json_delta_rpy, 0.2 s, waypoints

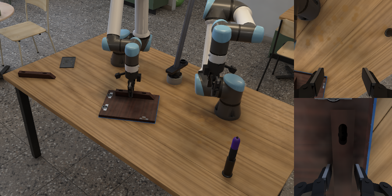R 334 -74 812, 0 0 -100, -84 -54 0, 42. L 327 420 1060, -1 0 -100, 71 71 0, 68. Camera 1465 943 1866, -63 -50 -59, -64 77 4

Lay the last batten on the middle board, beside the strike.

{"right": {"position": {"x": 2.8, "y": -2.3, "z": 28.0}, "rotation": {"roll": 0.0, "pitch": 0.0, "yaw": -0.5}}, "left": {"position": {"x": 0.0, "y": 0.0, "z": 0.1}, "rotation": {"roll": 0.0, "pitch": 0.1, "yaw": 0.0}}}
